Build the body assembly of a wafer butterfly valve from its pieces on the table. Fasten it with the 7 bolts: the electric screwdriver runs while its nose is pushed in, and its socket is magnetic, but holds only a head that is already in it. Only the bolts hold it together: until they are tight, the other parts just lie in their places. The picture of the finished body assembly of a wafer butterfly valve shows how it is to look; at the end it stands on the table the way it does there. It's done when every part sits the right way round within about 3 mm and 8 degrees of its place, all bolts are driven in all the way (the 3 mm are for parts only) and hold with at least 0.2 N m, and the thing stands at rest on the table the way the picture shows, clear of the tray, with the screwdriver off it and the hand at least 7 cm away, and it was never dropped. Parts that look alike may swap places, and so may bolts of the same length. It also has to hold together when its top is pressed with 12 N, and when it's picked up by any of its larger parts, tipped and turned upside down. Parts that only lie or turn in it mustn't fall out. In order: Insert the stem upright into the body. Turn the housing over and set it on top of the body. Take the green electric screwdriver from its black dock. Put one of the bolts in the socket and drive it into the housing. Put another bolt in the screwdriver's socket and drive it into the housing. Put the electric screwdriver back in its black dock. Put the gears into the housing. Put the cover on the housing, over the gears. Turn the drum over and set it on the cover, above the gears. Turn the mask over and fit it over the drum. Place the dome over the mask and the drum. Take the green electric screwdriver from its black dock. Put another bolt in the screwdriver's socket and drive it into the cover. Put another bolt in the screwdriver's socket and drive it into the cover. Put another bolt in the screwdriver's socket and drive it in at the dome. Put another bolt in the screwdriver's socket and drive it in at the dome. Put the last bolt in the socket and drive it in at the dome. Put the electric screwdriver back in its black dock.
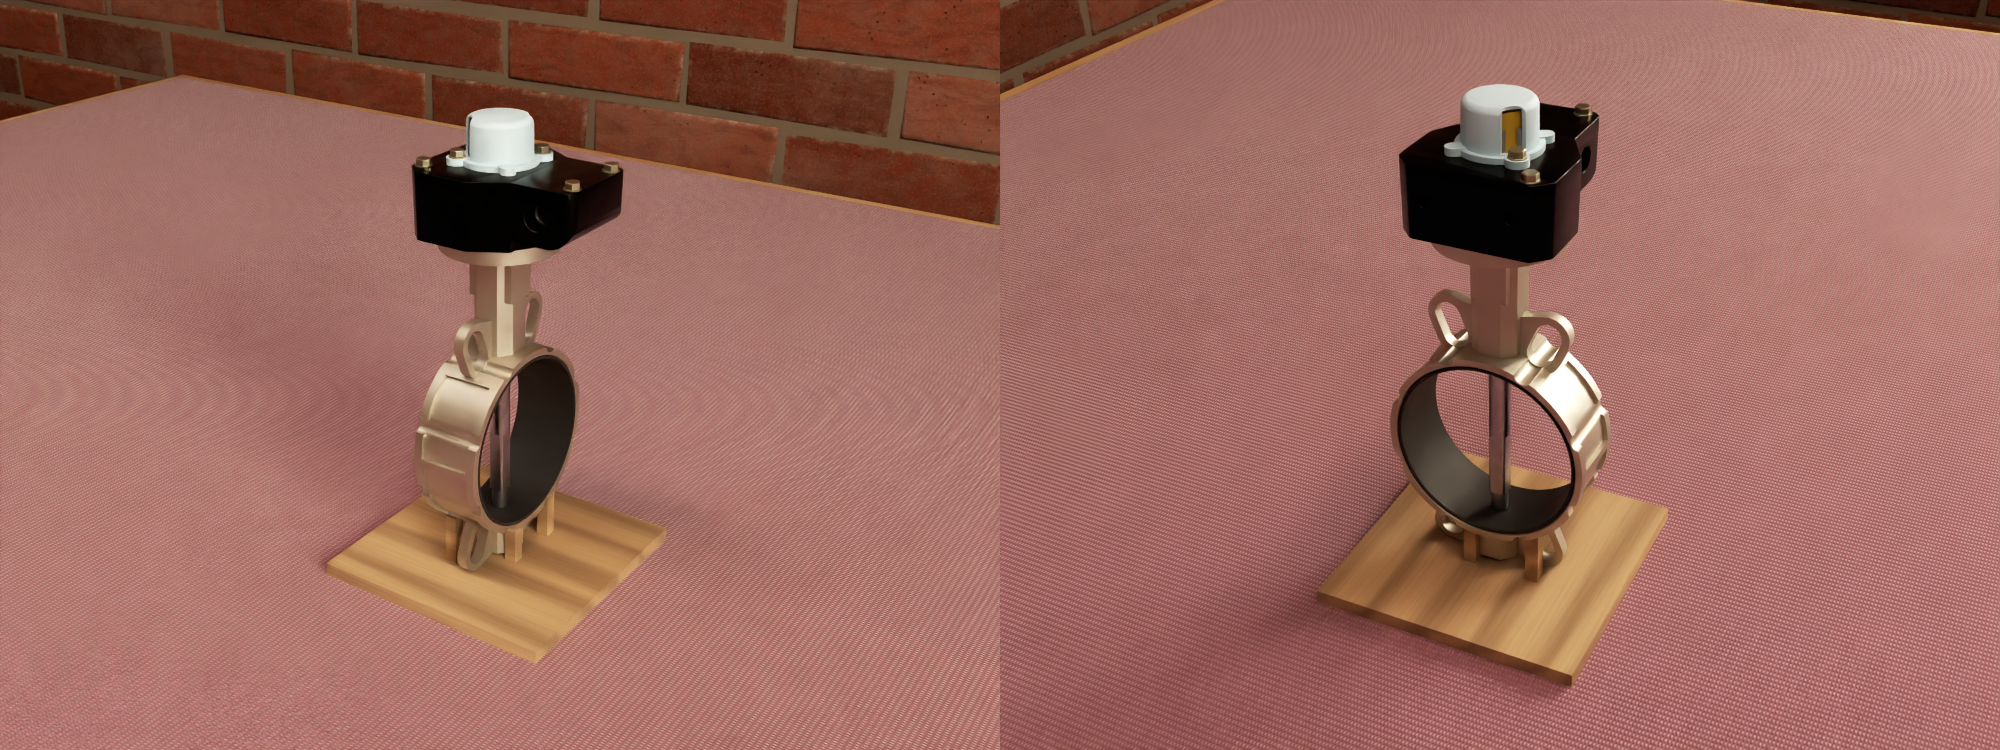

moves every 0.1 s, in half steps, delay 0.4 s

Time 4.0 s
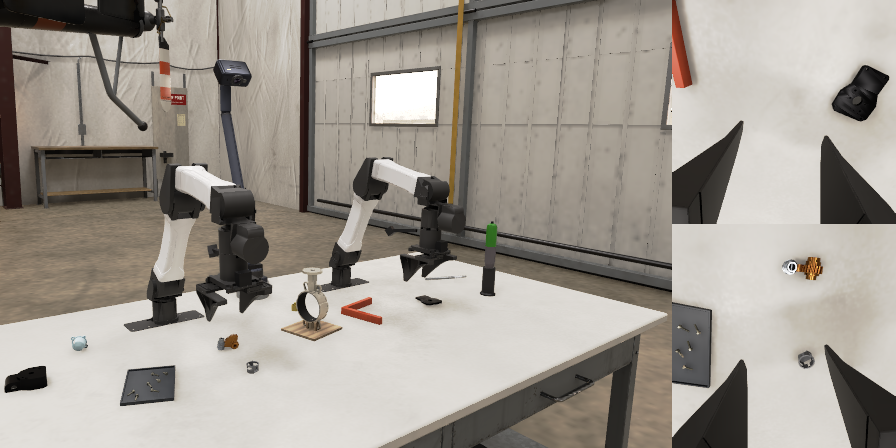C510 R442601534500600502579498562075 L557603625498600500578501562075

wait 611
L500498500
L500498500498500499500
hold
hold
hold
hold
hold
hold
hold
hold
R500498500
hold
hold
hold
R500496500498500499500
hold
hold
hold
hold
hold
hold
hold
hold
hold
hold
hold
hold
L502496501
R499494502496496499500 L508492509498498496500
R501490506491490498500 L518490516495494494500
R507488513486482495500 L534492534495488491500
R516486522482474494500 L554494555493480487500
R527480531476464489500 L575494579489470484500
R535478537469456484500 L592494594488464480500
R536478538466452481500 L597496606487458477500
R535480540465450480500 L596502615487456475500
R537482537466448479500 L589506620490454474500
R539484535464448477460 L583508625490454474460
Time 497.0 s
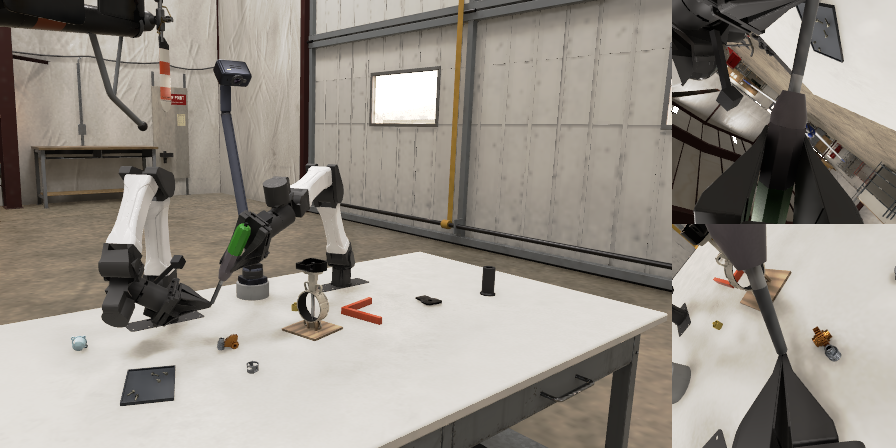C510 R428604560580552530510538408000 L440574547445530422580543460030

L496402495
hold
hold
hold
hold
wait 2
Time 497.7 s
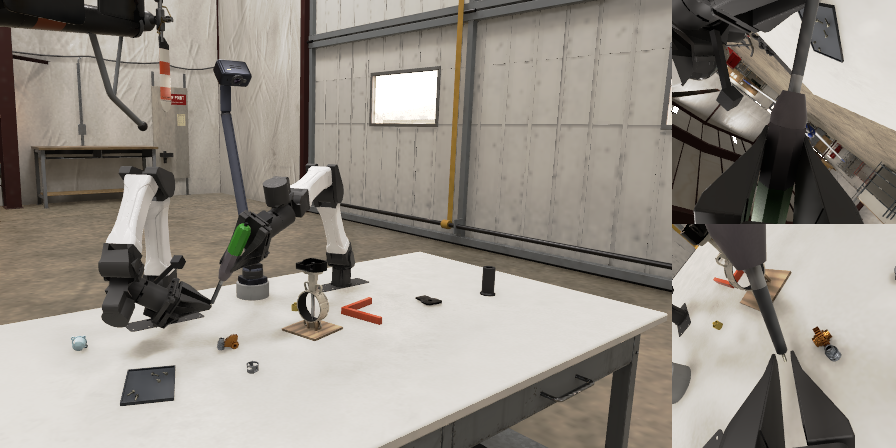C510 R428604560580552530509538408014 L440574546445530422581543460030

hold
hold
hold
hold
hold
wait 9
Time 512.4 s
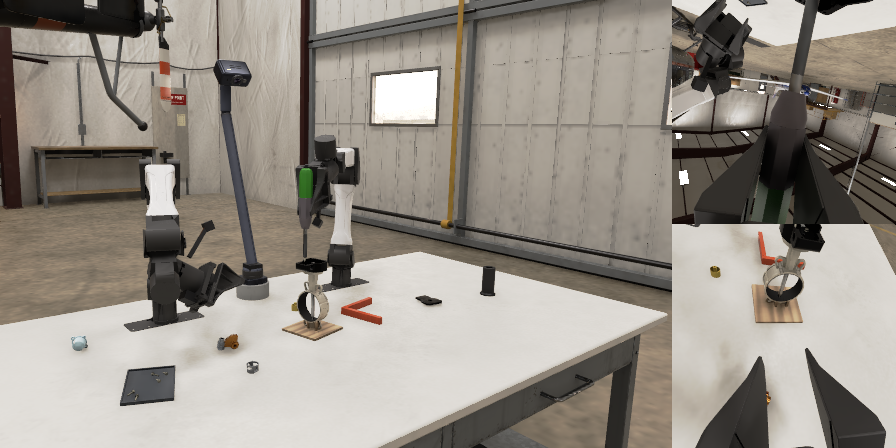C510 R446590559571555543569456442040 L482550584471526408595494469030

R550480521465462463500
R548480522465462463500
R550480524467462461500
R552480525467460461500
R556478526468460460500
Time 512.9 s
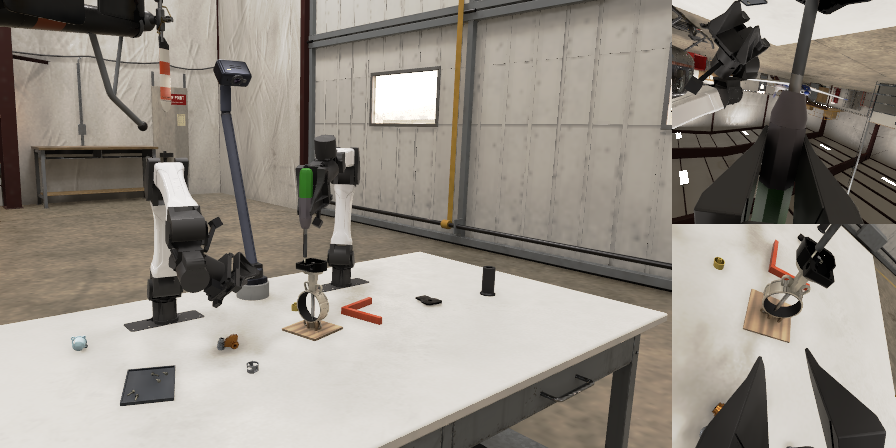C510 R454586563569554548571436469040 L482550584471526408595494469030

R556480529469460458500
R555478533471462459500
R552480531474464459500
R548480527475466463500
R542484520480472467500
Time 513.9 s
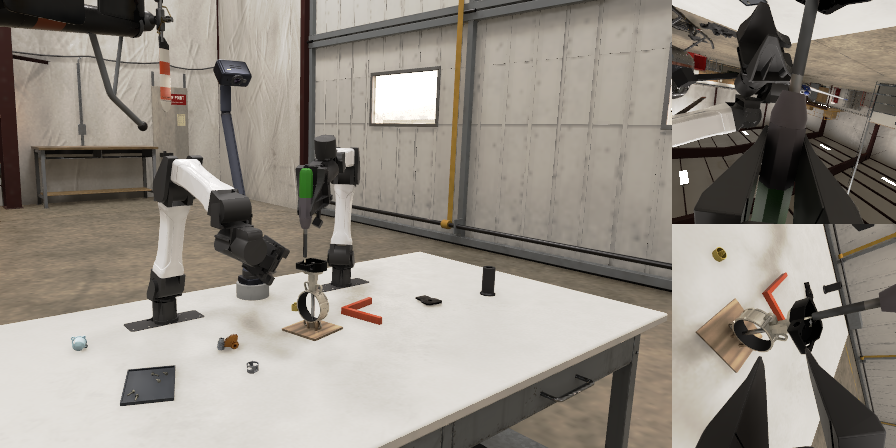C510 R469581575564549560546414521040 L482550584471526408595494469030

hold
hold
hold
hold
hold
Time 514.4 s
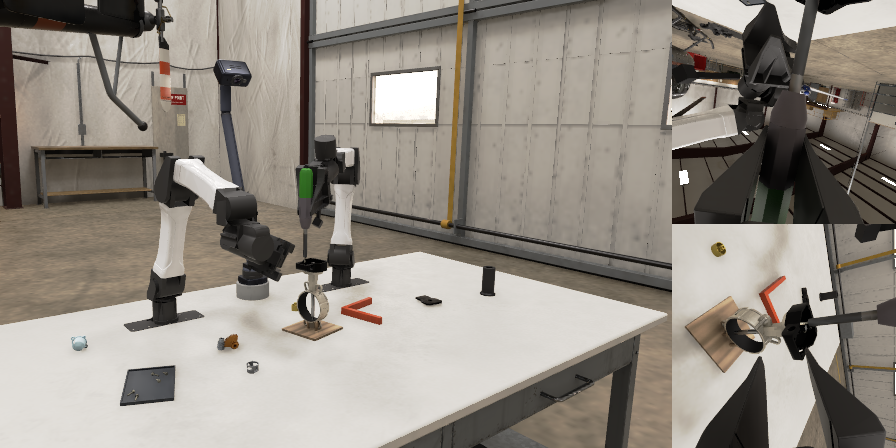C510 R470580576563548561540412527040 L482550584471526408595494469030

hold
hold
hold
hold
hold
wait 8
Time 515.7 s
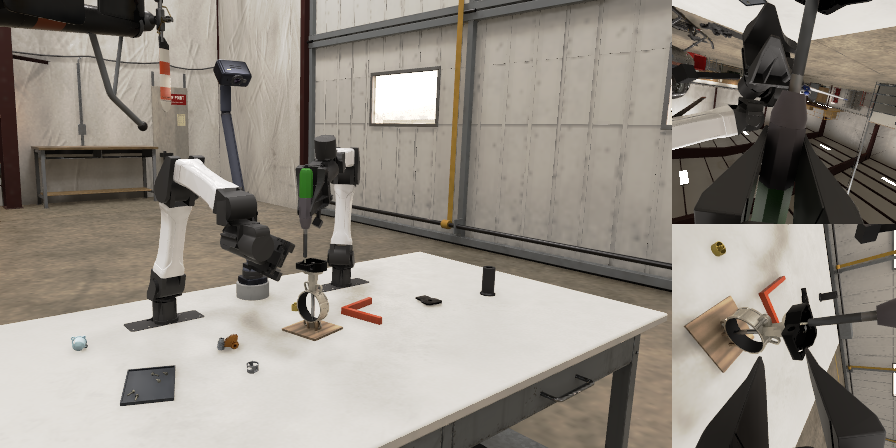C510 R470580576563548561540412527040 L483550584471526408595494469030

hold
hold
hold
hold
hold
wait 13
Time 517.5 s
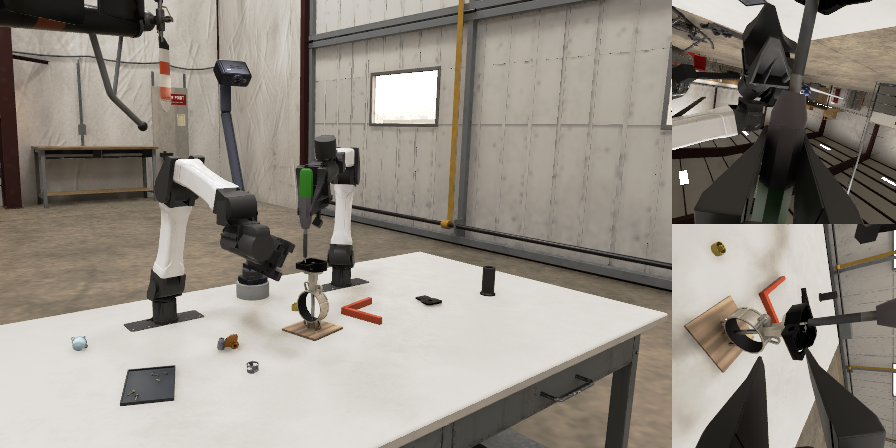C510 R470580576563548561540412527040 L483550584471526408595494469030

hold
hold
hold
hold
hold
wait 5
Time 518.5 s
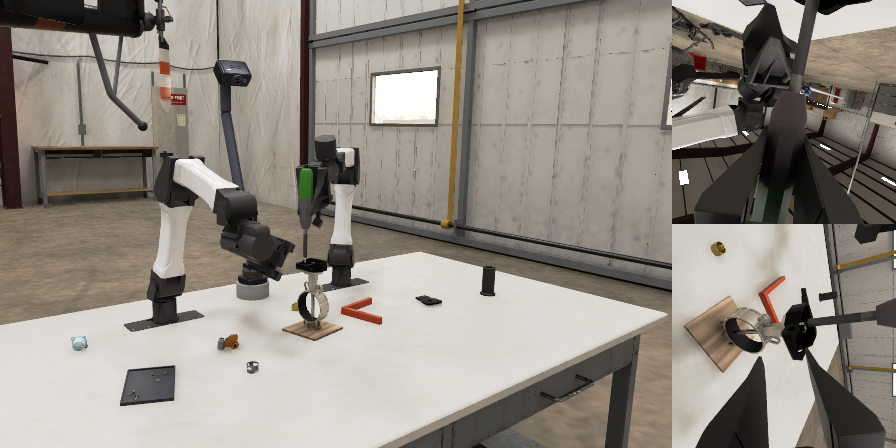C510 R470580576563548561540412527040 L483550584471526408595494469030

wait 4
L508422493470498502500
L504442488478498503500
L502462481485500503500
L502470478
L501474476488500503500
L502478474
L501478476488500503500
L496474479488500503500
L494470482
L492472484486502502500
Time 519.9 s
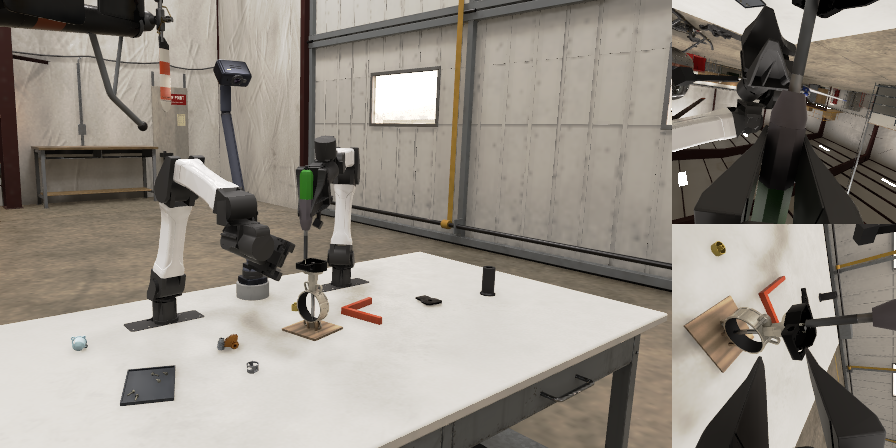C510 R470580576563548561540412527040 L483551583471527408595494468030

L495474484488502503500
L495474484
hold
L495474484
hold
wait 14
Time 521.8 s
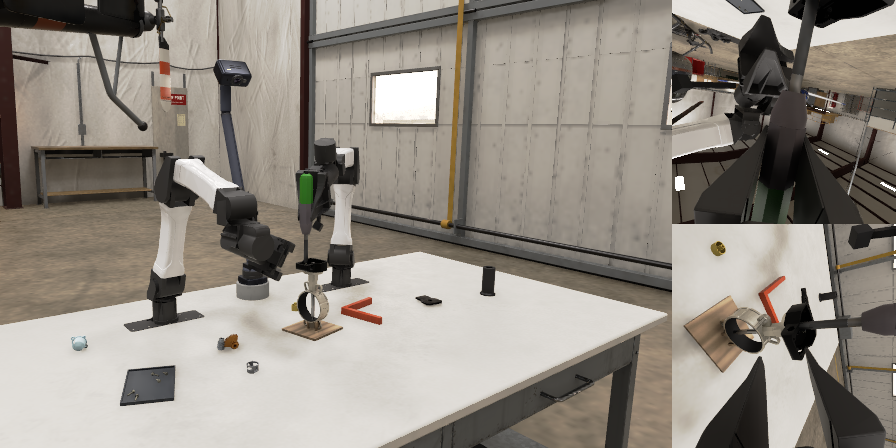C510 R470580576563548561540412527040 L482553582471529409595494468030

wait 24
L493468487485502503500
L487454490482502504500
L485446493479504504500
L485448493
L486450495481504505500
L484452495
L484454495482504506500
L485456496
L485458496484504505500
hold
hold
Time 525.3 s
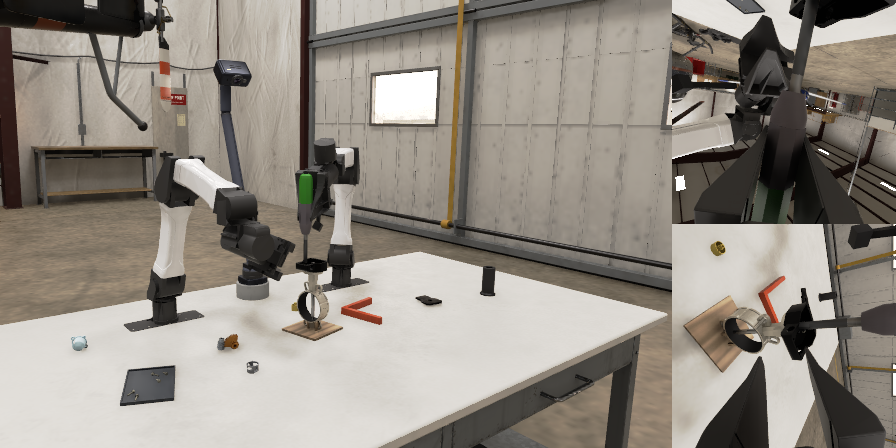C510 R470580576563548561540412527040 L482553582471529409594494468030

hold
hold
hold
hold
hold
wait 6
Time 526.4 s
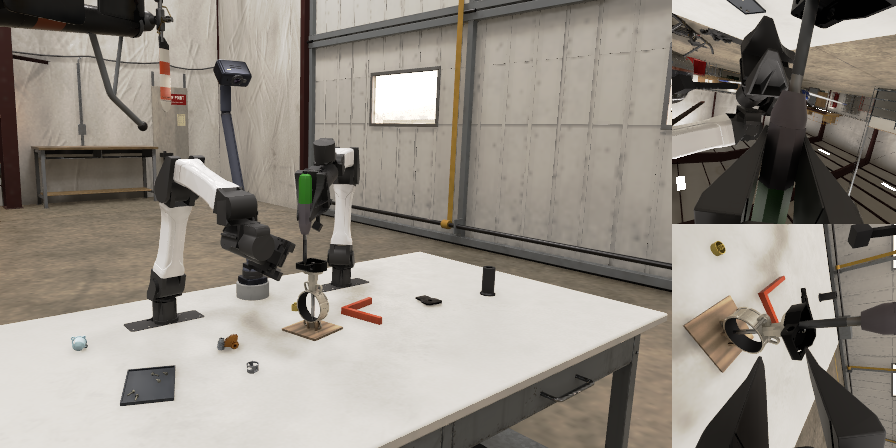C510 R470580576563547561540412527040 L481553582470529409594494467030

hold
hold
hold
hold
hold
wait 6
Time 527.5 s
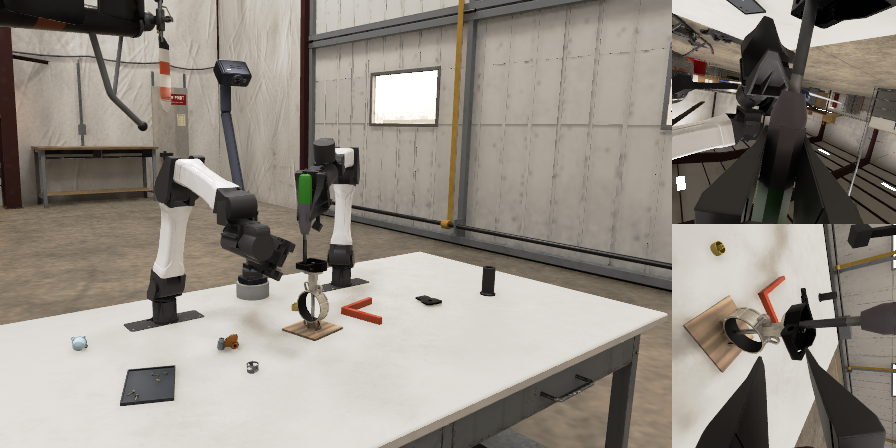C510 R470580576563547561540412527040 L481553582470529409594494467030

hold
hold
hold
hold
hold
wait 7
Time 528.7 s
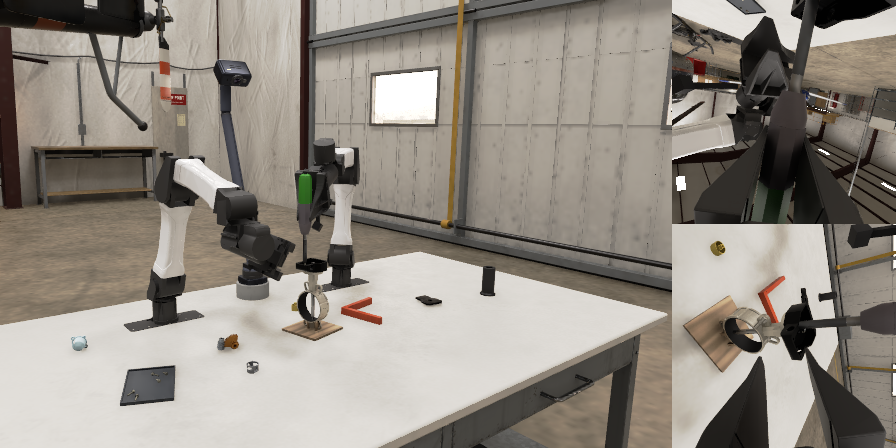C510 R470580576563547561540412527040 L481553582470529409594494467030

hold
hold
hold
hold
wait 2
L495448496481502505500
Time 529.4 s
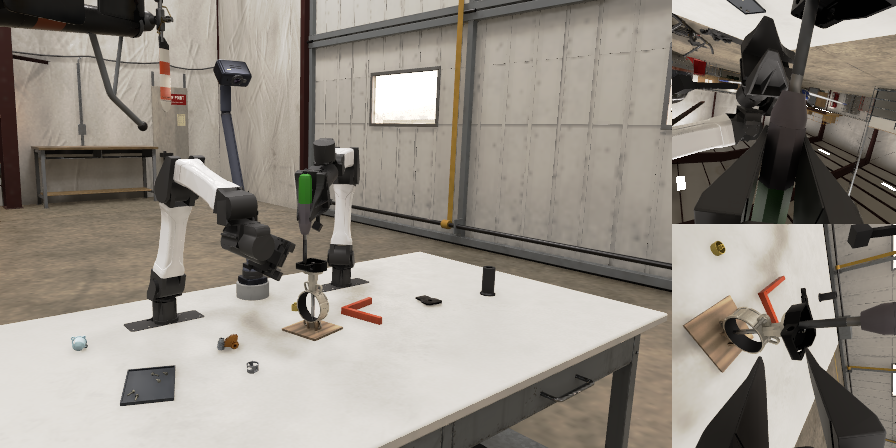C510 R470580576563547561540412527040 L481553582470529409594494467030

L508434499476498504500
L512430497
L514430498475496503500
L510434497
L510436497478498503500
L510438497
L510440497
hold
L508440496478498503500
hold
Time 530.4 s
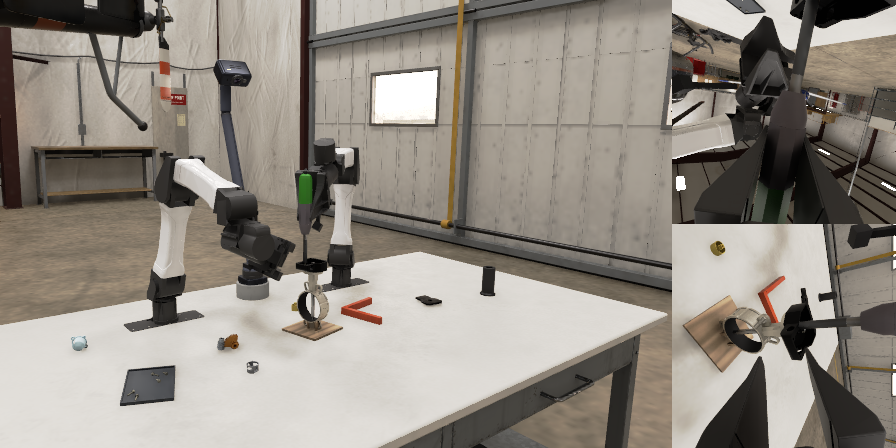C510 R470580576563547561539412527040 L482553582471529409595494468030

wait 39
L504438498
L494432501476502504500
L490428503475504506500
L488430503
L488432503
L490434503478504506500
L490436503
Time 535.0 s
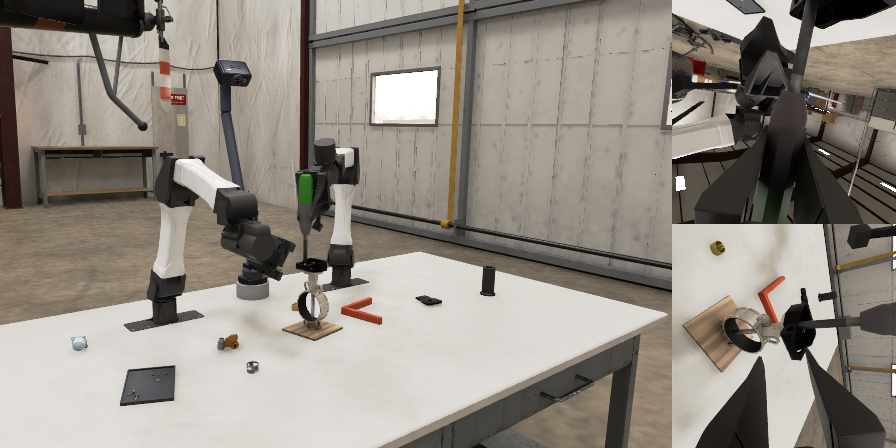C510 R470580576563547561539412527040 L482553582471529409595494468030

L490438503
L490440503479504507500
hold
hold
hold
hold
hold
hold
hold
hold
hold
hold
hold
hold
hold
hold
hold
hold
hold
hold
hold
hold
hold
hold
hold
hold
hold
hold
hold
hold
hold
hold
hold
hold
hold
hold
hold
hold
hold
hold
hold
hold
hold
hold
L490436500478504506500
L492430491475502506500
L492426484
L492428484
L491430483
L491432483
L489434484478504506500
L489436484
hold
L488436486
L488436486
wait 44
R507496501501500496460 L493440489478502506500
R508494503498502496500 L500452497482500504500
R512490504494508495500 L506472505486498502500
R524482506490514490500 L508504509496498499500
R538472509486520482500 L509536515508498496500
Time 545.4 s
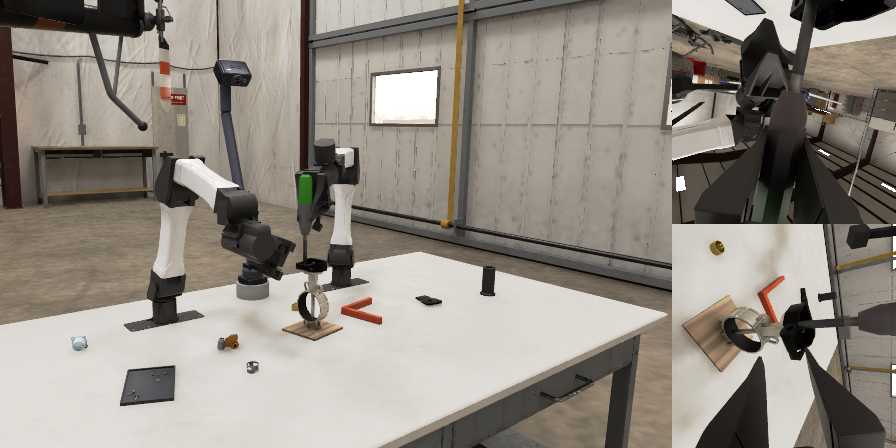C510 R470580576563547561539412527040 L482554582470529409594495467030

R554458509484524472500 L508558522516500495500
R567456509484526465500 L508584532529500492500
R568472507487526462500 L511614541540498491500
R562490505491524465500 L515642552553498488500
R552506502495520474500 L518668565564498486500
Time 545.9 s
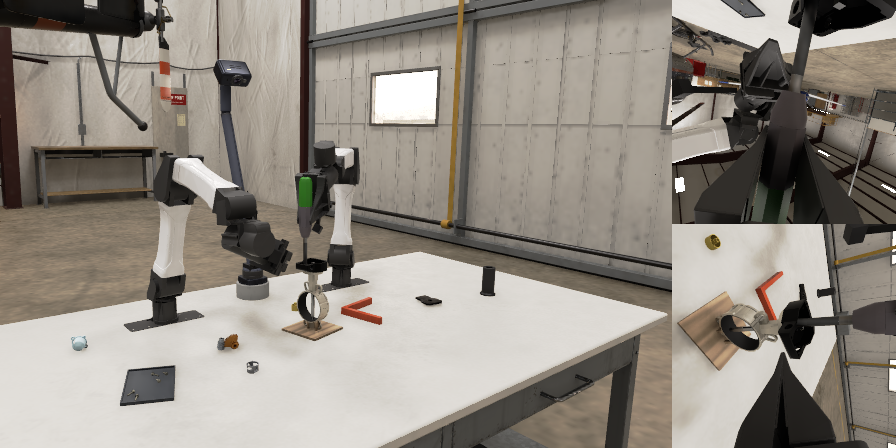C510 R472580576566547558539412527000 L482555582471530409595494468030

R544514499 L520682572569498486500
R538520494497512488500 L519684573571498484500
R531522493498508493500
R522520494 L518678572
R515522494 L517678569
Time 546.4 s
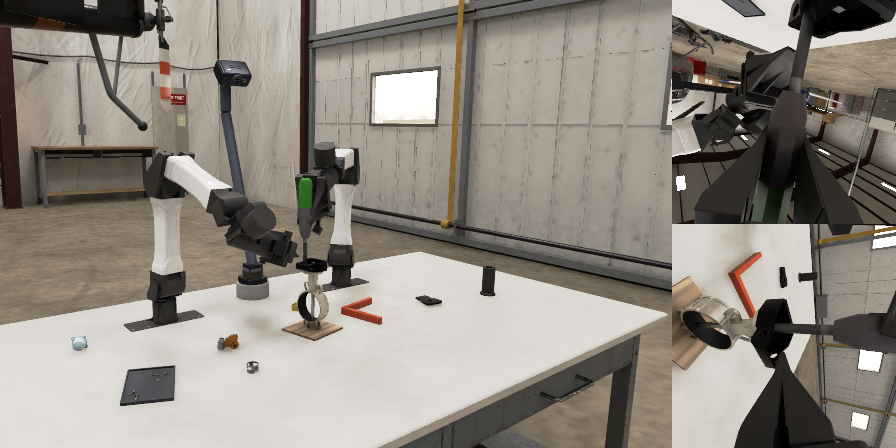C510 R479578580579538549528408528000 L482557583471530409594494468030

R509532495501506506500
R505546494501506511500 L519678570
R501554496502508517500 L519678570
R498562496502510520500
R496574495503510525500
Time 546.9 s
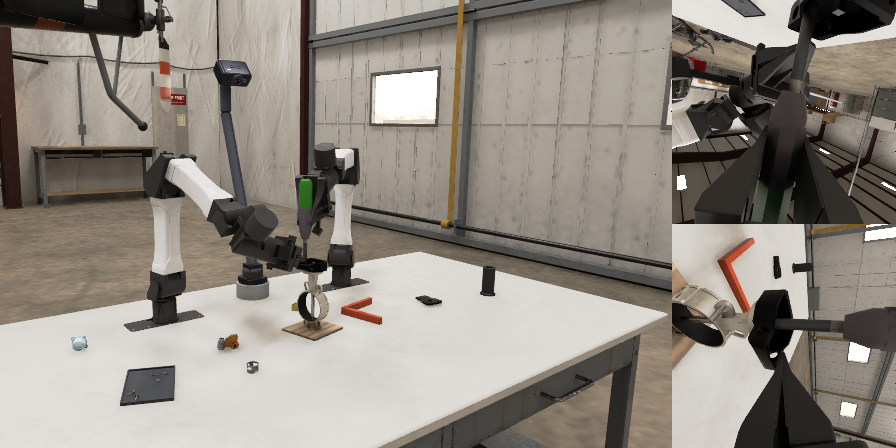C510 R484579580582534545523407528000 L482558583470530409594494467030

R495580494502512527500 L519678570
R494580495
R494580495 L519680570
R494580495502510527500
hold
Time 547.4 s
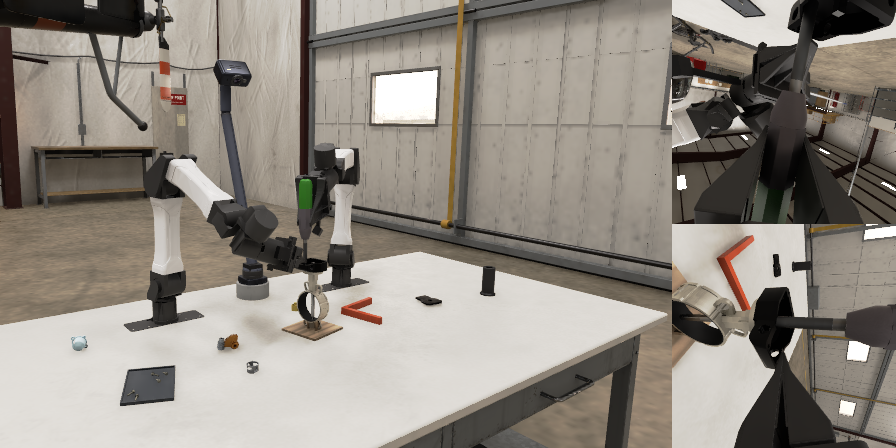C510 R484580579583534545523407528000 L482558583470530409594494467030

L518678572
hold
hold
hold
L520678572
